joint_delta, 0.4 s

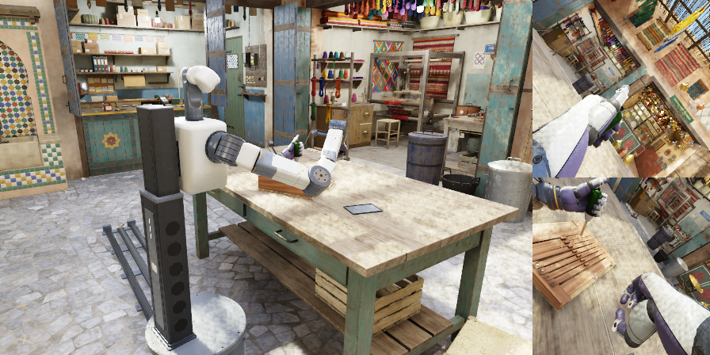R joints 60 33 -32 84 60 -86 -7, 661 -220 173, 0 0 -100, 82 57 0, 1, tips 17 35 106, 18 59 108, 6 43 74, -10 40 66, -21 39 60. L joints 75 28 -101 74 126 51 46, 765 63 208, 58 -78 23, -76 -62 -18, 0, tips 67 -94 79, 21 -45 87, 5 -37 79, -11 -34 75, -28 -43 77. Torso joints 593. Base. Camera -670 -1299 609, 62 73 -28, 76 -64 -1

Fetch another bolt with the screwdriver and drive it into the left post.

R500501500501500500500499t500501500i500500500m500500500r500500500l500500500 L490496500487486500511500t497499501i500501496m500499495r500499496l500500498 B500500500
